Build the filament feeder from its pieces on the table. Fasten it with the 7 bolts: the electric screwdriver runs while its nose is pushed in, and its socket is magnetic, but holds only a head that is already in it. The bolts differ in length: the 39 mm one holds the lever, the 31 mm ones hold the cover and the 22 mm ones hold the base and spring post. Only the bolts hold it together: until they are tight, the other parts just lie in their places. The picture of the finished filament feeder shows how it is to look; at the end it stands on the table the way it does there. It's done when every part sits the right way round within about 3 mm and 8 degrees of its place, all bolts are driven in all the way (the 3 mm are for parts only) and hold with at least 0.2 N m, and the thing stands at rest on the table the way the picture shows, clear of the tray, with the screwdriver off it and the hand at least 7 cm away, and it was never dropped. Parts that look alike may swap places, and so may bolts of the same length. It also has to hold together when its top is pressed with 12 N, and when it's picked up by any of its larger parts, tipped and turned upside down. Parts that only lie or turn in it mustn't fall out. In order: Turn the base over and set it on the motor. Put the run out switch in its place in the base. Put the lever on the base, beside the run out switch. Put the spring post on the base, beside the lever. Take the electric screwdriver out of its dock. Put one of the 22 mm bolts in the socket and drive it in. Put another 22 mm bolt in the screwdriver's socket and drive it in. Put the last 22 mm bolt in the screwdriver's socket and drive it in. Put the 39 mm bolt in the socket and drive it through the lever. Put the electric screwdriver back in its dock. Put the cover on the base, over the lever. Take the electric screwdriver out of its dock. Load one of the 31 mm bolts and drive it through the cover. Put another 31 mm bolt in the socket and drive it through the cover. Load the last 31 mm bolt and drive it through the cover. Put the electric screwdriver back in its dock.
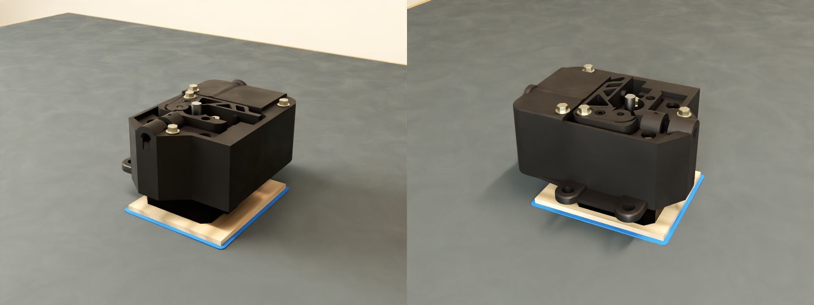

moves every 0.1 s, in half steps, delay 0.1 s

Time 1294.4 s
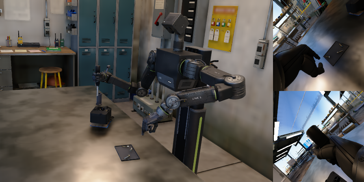C516 R447605674537491408408485464000t529552588i516529562m505530563r493523559l483523559e521640739 L525640545497600501600503507020t515479600i512430608m505463562r491466555l481467550e621575545

Lt499522500
Lt499509499
Lt500505499
Rt498511493
hold
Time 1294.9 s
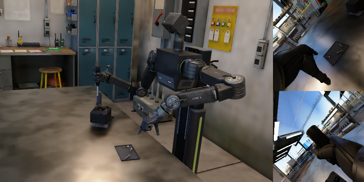C516 R447605674537491408408485464000t529552588i516529562m505530563r493523559l483523559e521640739 L525640545497600501600503507058t513510604i512415605m505463562r491466555l482467550e621575545

hold
hold
hold
hold
hold
hold
hold
hold
hold
hold
hold
Rt499511493
hold
hold
hold
Rr500511482
hold
hold
hold
Rr499511482
hold
hold
hold
hold
Rr498511482
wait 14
Rr499511481
hold
Rl497511478
hold
hold
Rl498511478
hold
hold
Rt498511494
hold
hold
hold
hold
hold
Rt498512492
hold
hold
hold
Rt499511492
hold
hold
hold
hold
hold
hold
hold
hold
Rt499510494
hold
hold
Rl498511478
hold
hold
hold
hold
hold
hold
hold
hold
hold
hold
hold
Rr500511482
hold
hold
Rt499510494
hold
Rr499511481
hold
hold
Rr498511482
hold
hold
hold
Lt500499500i500501500
L498502504500506500500t500494501i500506498
L494506508500514500500t500490499i500511491
L488512516502524501500t500488494i500510489
L483518521501534503500t500487488i501509488
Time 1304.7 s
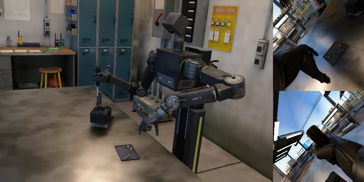C516 R447605674537491408408485464000t530551588i516529562m505530563r493524559l483523559e521640739 L524640545497600501600503504049t513505604i512423604m505463562r491466555l482467550e620575545

L479520525501542503500t500489488i501510493
L475520528501544503500t500489492i501510497
L475520528501546503500t501490496i501509499
L475522528501546503500t501490499i501511500
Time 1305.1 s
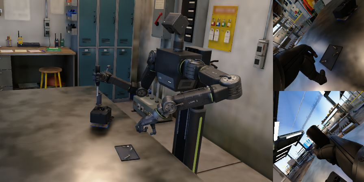C516 R447605674537491408408485464000t530551588i516529562m505530563r493524559l483523559e521640739 L521644549496600502598504483027t513489592i513436592m505463562r491466555l482467550e614575542

L476522526501546503500t501490500i501512500
L476522526502546501500i501505500
L476522526501548503500t501495500i501505500
Rr499511481 L475522528501548503500t500494500
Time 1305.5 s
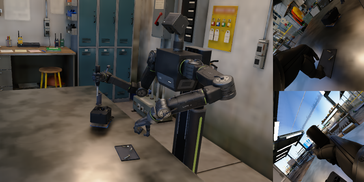C516 R447605674537491408408485464000t530551588i516529562m505530563r493524559l483523559e521640739 L517647552496600504592505460011t514479591i515447592m505463562r491466555l482467550e606576540

L475522528501548503500t499501499i500503499
L475522528499546502500t500496497i501509496m500500498r500500498l501500499
L473522527501546503500t501490494i502513492m500500497l501500498e433510496
L473522527501546503500t502486493i503514491r500500497
